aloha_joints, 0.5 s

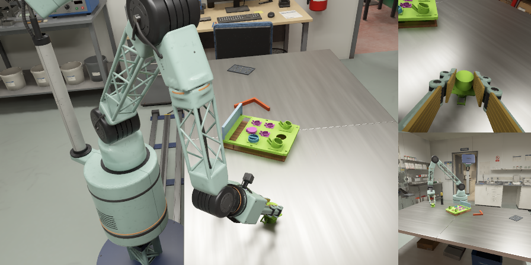R joints 109 39 132 78 49 12, 90 -594 822, 71 -18 -68, -24 -97 0, 41. Torso joints 6. Base. Camera -683 -901 1708, 66 49 -57, 54 -84 -9
[1.897, 0.684, 2.304, 1.353, 0.849, 0.205, 0.23, 0.006, 0.000, 0.000, 0.000]

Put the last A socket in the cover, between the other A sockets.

[1.897, 0.642, 2.301, 1.315, 0.860, 0.263, 0.18, 0.006, 0.000, 0.000, 0.000]
